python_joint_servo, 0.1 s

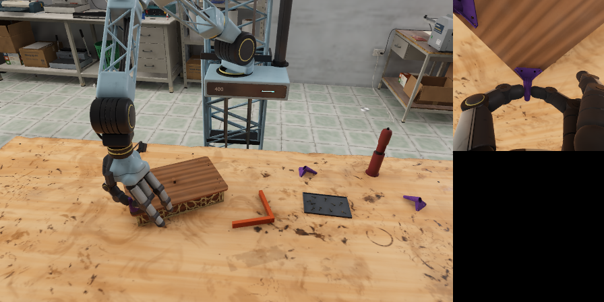R joints 42 51 34 90 -35 50 -68, 760 -244 100, 1 0 -100, 28 96 0, 9, tips 0 -19 158, 30 100 174, 0 13 160, -30 109 170. Torso joints 479. Camera 1359 60 702, -83 -6 -56, -8 100 2
arm.servo_j([0.728, 0.889, 0.598, 1.572, -0.613, 0.870, -1.182])
arm.gripper.move(0.009)
arm.move_thumb(0.000, -0.019, 0.158)
arm.move_index(0.030, 0.100, 0.174)
arm.move_middle(0.000, 0.013, 0.160)
arm.move_ring(-0.030, 0.109, 0.170)
torso.move(0.479)

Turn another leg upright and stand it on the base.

arm.servo_j([0.721, 0.900, 0.592, 1.564, -0.616, 0.876, -1.184])
arm.gripper.move(0.000)
arm.move_thumb(0.000, -0.017, 0.157)
arm.move_middle(0.000, 0.008, 0.157)
arm.move_ring(-0.030, 0.111, 0.168)
